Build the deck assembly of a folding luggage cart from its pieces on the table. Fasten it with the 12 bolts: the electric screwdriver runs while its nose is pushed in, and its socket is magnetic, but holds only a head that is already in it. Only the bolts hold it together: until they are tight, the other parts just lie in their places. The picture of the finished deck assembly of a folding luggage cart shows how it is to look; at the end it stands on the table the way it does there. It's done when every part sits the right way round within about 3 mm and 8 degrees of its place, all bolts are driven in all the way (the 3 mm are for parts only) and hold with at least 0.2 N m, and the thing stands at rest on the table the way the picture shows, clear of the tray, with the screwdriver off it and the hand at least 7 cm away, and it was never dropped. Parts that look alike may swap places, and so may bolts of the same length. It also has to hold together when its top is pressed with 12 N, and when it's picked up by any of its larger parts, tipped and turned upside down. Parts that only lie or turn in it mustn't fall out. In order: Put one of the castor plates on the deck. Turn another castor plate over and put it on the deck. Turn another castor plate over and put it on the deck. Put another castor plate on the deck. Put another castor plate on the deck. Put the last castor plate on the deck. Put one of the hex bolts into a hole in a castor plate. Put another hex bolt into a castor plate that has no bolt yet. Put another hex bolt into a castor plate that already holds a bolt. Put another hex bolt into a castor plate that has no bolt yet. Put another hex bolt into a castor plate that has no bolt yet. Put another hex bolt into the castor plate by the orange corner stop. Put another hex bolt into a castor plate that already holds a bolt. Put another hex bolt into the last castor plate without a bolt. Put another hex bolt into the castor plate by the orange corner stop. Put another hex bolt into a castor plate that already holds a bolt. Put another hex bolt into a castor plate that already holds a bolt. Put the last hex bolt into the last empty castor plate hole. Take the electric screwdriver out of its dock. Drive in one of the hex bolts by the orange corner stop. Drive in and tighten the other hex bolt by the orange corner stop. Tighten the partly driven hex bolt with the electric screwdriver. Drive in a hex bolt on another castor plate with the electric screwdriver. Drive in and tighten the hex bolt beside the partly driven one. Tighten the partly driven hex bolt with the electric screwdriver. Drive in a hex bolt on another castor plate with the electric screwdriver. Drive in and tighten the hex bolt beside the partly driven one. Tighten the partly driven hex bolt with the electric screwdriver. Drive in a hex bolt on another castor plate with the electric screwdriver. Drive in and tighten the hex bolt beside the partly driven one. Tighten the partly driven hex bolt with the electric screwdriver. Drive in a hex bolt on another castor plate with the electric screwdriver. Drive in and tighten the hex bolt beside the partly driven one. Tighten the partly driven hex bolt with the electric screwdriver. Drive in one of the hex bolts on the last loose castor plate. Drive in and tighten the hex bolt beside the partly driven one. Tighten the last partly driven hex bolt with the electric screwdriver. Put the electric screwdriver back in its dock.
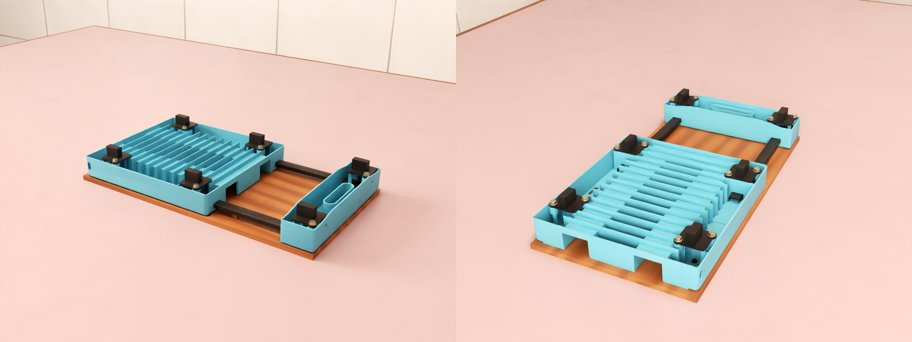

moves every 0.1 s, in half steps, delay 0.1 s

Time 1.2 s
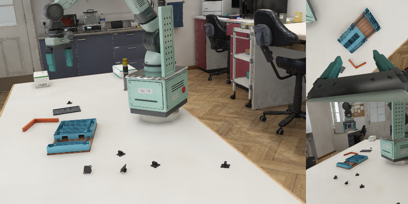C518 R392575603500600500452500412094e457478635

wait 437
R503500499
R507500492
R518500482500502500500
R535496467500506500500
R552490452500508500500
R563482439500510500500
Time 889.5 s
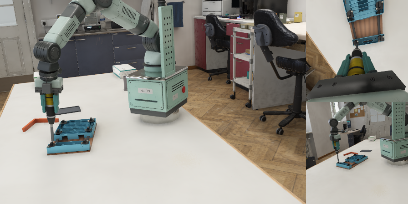C518 R389608558491600504599508506034e435507611

R497500507496498490500
hold
hold
hold
hold
Re493504508
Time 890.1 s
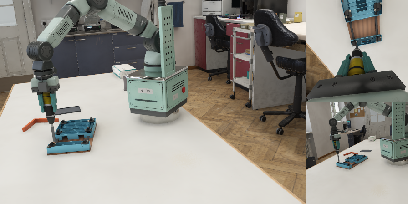C518 R387608559500600500600500507034e431509615

hold
hold
hold
R500500500
hold
hold
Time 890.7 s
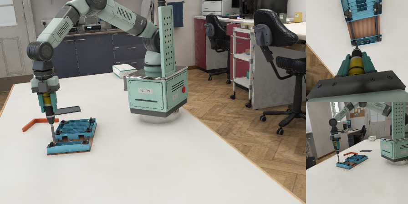C518 R387609559500600500600500507034e430509616

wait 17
R499500504
R496504509
R496506511
R497508512
R499508508
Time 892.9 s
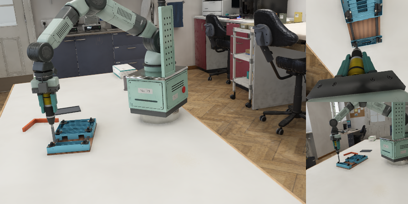C518 R387610561500600500600500507034e430509617

R499506504
R500504500
R500502500
R500502500
R500502500
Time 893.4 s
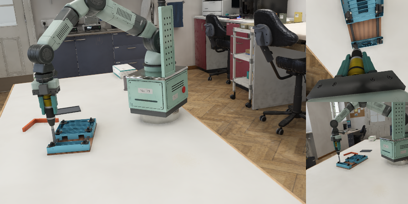C518 R387611562500600500600500507034e429510617

R500502500
R500502500
R500504500
hold
R500504500
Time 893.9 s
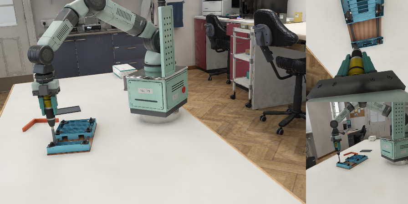C518 R387612562500600500600500507034e429510617

R500508500
R500510500
hold
hold
hold
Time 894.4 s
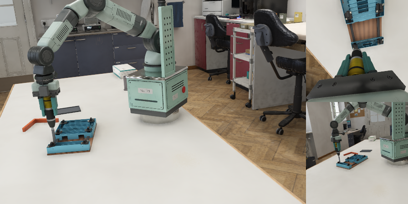C518 R387613562500600500600500507034e428511617

hold
hold
hold
hold
R500506500
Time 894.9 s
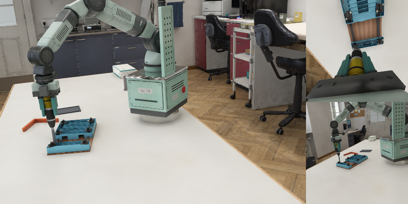C518 R387613562500600500600500507034e428511617

hold
hold
R500506500
hold
hold
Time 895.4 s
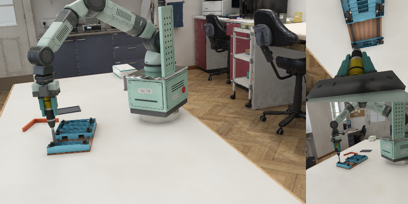C518 R387613562500600500600500507034e428511617

R500506500
hold
R500506500500502500500
hold
hold
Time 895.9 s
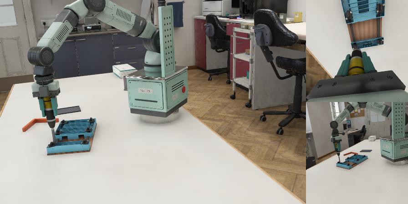C518 R387613562500600500600500508034e428511617

hold
hold
hold
hold
hold
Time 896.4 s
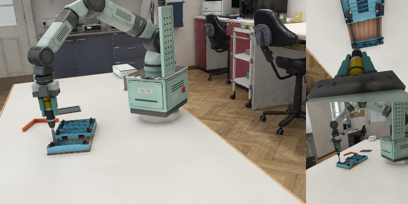C518 R387613562500600500600500507034e428511617

R502504501
R502500501
R500498500
R500498500
hold
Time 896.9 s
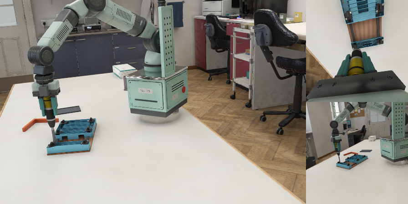C518 R387613562500600500600500507034e429511617

hold
hold
hold
hold
hold
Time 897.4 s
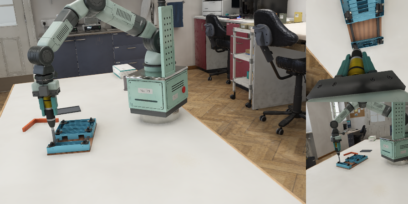C518 R387613562500600500600500507034e429511617

hold
hold
hold
hold
hold
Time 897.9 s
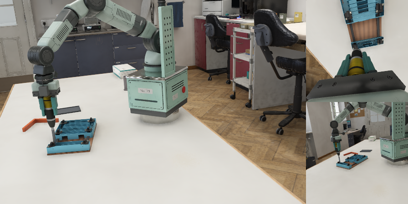C518 R387613562500600500600500507034e429511617

hold
hold
hold
hold
hold
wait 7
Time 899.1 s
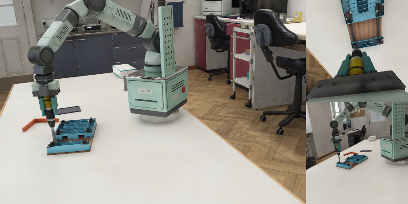C518 R387613562500600500600500507034e429511617

hold
hold
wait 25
R504500500499500502500
R509500499500500504500
R516500498502500512500
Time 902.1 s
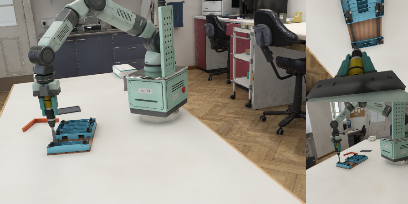C518 R387613562499600500600501507034e429510617

R520500497501500513500
R522500498500500515500
R524502499502500516500
R524502499501500518500
R524504499502500516500
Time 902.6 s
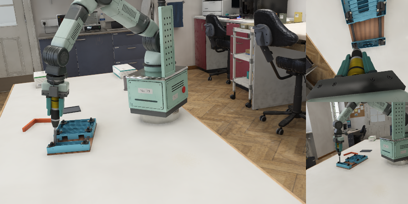C518 R392613561482598501598518507034e437503613

R522504498502500516500
R522506498502500516500
R522508498502502516500
R522508498502500516500
R522510498501500518500
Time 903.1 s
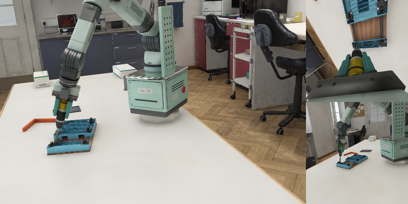C518 R398615561465594503593535507034e450499604

R522510498502500516500
R522506498502500516500
R520502497501500513500
R515492500501500509500
R511484500
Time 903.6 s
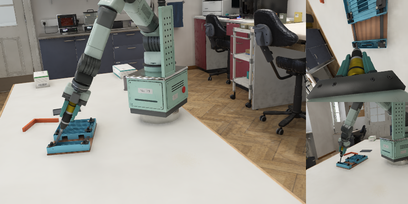C518 R403616560451587504587549508034e465500593

R514478497501500498500
R519476495500500494500
R520478493499502487500
R515480495499502480500
R511482494497500475500
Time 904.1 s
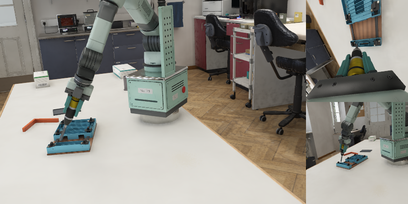C518 R408611559456590504590543507034e466496597

R510486496497500471500
R509488495496500468500
R509490495496500468500
R509492495498500469500
R510494496497500471500
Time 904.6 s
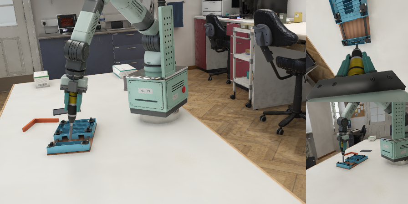C518 R410608558482598501598518506034e451494609

R516498493497500475500
R518500492497500481500
R517502496498500488500
R511502500
R507500499
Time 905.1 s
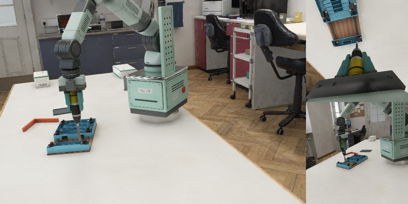C518 R414608557500600499600500506034e443498613

hold
hold
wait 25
R504498501
R509500506499498504500
R514502512498498510500
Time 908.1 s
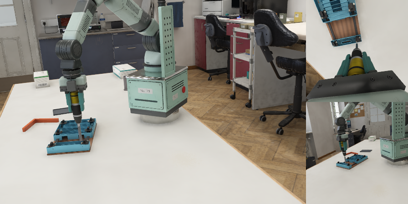C518 R415608557500600499600500506034e443497613

R521506517498500516500
R521506517497500518500
R515508510497500514500
R507506505
R501502503499500502500
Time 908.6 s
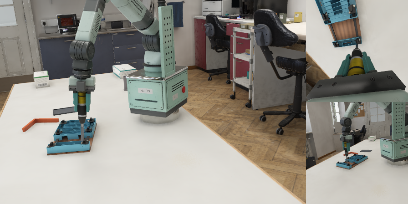C518 R419610560487599496599513507034e451492612

hold
hold
hold
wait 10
R498500499
hold
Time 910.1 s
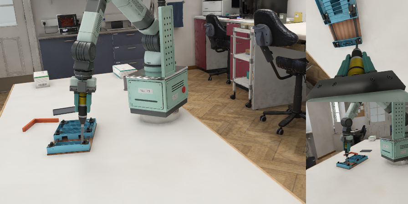C518 R419611560487599496599514507034e452492612

R498502499
R498502499
R498502499
R500502500
hold
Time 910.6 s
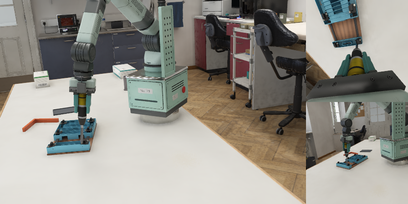C518 R419612560487599496599514507034e451493611

R500502500
hold
hold
hold
hold
hold
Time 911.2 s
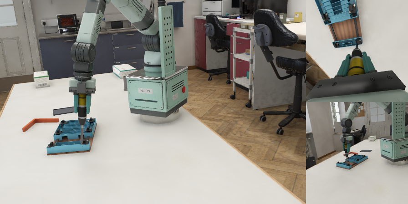C518 R419612560487599497599514507034e451493611

Re490504504
hold
hold
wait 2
R497500501498500499500
R495500502497500497500
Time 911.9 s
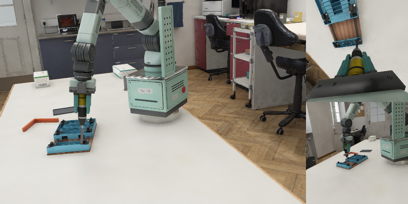C518 R419612560487599497599514507034e450493612

R492498503495500496500
R495498502497500497500
R496500500
R498502499
R497504501498500499500
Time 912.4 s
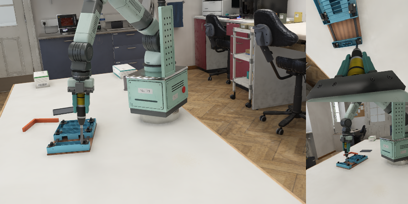C518 R418612561490599495599511506034e447493614

hold
R500506500
R501506498
hold
hold
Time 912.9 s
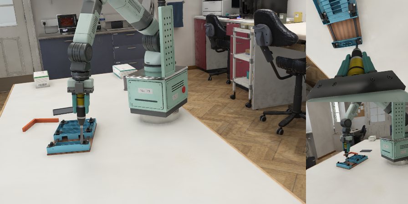C518 R418612561490599494599510506034e447494614

hold
hold
R500502500
R500500500
hold
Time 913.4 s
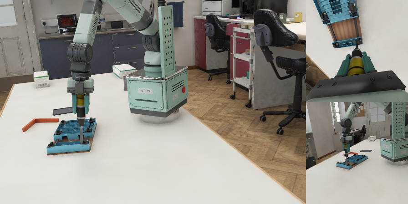C518 R417612561490599494599511506034e447494614

R502500501
hold
hold
hold
hold
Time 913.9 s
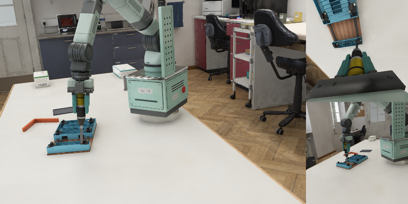C518 R418612561490599494599511506034e447493614

hold
hold
hold
hold
hold
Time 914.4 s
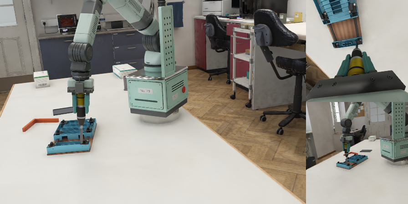C518 R418612561490599494599511506034e447493614

hold
R499500497501500498500
R495500496501500496500
R488500493504500491500
R484500491505500487500
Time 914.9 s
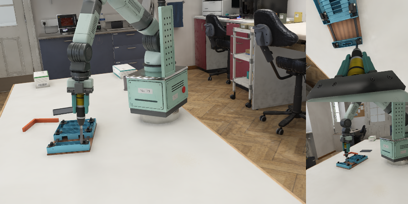C518 R417612561491599495599509506034e446494614

R484502491505500487500
R490502494504500491500
R494504498
R498508499
R500508500500500500500
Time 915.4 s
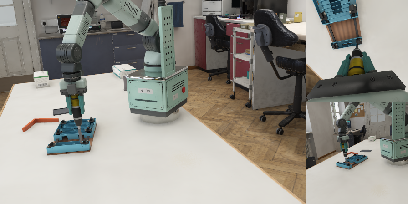C518 R414612559500600500600500507034e440499615

hold
R500506500
hold
hold
hold
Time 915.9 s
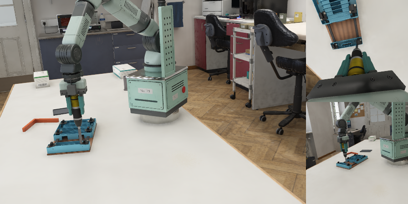C518 R414612559500600500600500507034e440500614

hold
hold
R500506500
hold
hold
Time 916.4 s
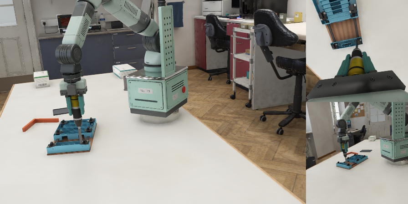C518 R414613559500600500600500507034e440500614

hold
hold
hold
hold
hold
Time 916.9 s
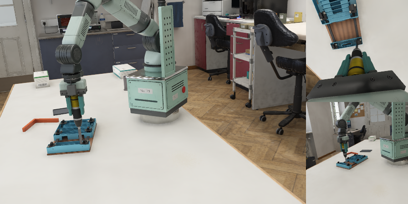C518 R414613559500600500600500507034e440500614

hold
hold
hold
hold
R502502501
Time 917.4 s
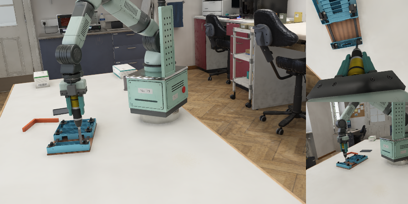C518 R414613559500600500600500507034e440500614

R502498501
R500498500
R500500500
hold
hold
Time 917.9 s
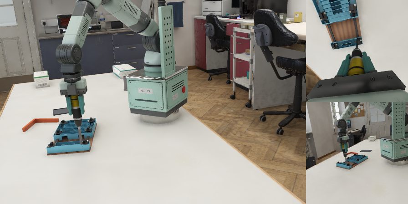C518 R414612559500600500600500507034e440499614

hold
Re487504510
hold
hold
hold
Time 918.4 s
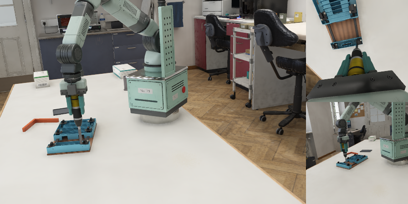C518 R414612559500600500600500507034e439500615

hold
hold
hold
hold
hold
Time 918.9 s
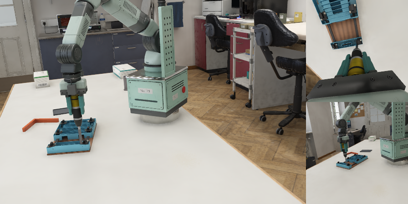C518 R414612559500600500600500507034e439500616

hold
hold
hold
R498500499
R496500500499500497500
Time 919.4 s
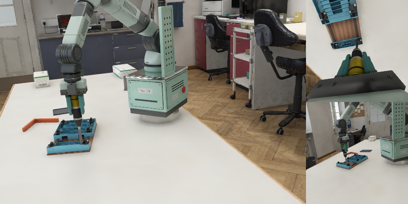C518 R414612559500600500600500507034e439500616

R489502500500500494500
R484502498501500487500
R479502498502500486500
R477504499500500483500
R476504497501500481500
